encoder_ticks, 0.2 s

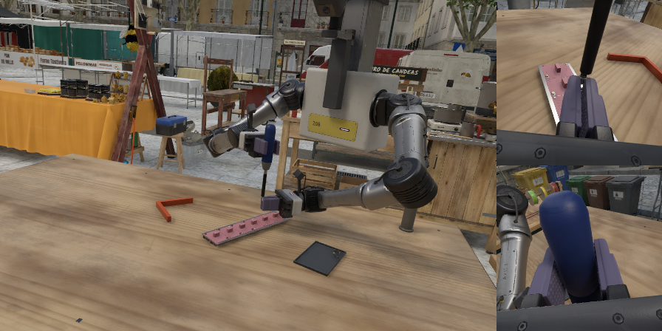R joints 47 30 -56 116 -103 22 -17, 481 44 272, 26 96 1, 96 -26 1, 31. L joints 68 30 -121 117 -46 -77 -64, 470 40 91, 90 -43 0, -43 -90 0, 3. Torso joints 290. Base. Camera 1240 689 501, -69 -66 -28, -71 70 9
2577,2393,1406,3364,873,2294,1851,31,2819,2395,676,3380,1529,1172,1316,3,290,0,0,2048

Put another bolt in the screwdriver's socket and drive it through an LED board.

2574,2391,1405,3363,868,2293,1852,0,2819,2395,676,3379,1529,1172,1316,5,290,0,0,2048
